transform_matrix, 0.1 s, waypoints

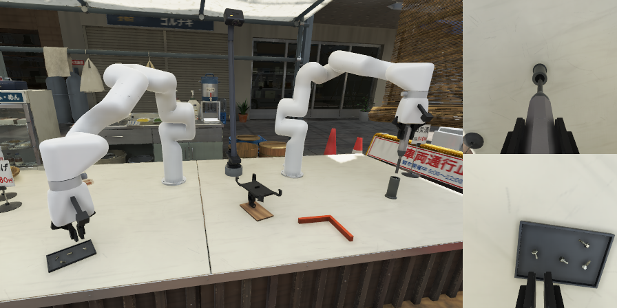R 543 -584 61, 1 2 -100, 62 -78 -1, 8. L 393 669 301, 0 0 -100, -26 -97 0, 30. Camera 1206 -245 491, -94 18 -29, 18 98 2
right matrix: 0.781 0.624 0.013 0.543 0.624 -0.781 0.024 -0.584 0.025 -0.011 -1.000 0.061; gripper: 0.008
left matrix: 0.966 -0.258 0.002 0.393 -0.258 -0.966 0.001 0.669 0.001 -0.001 -1.000 0.301; gripper: 0.030

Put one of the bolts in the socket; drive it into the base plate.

right matrix: 0.687 0.726 0.016 0.544 0.726 -0.688 0.026 -0.584 0.030 -0.007 -1.000 0.056; gripper: 0.009
left matrix: 0.967 -0.256 0.001 0.392 -0.256 -0.967 0.001 0.669 0.001 -0.001 -1.000 0.312; gripper: 0.000
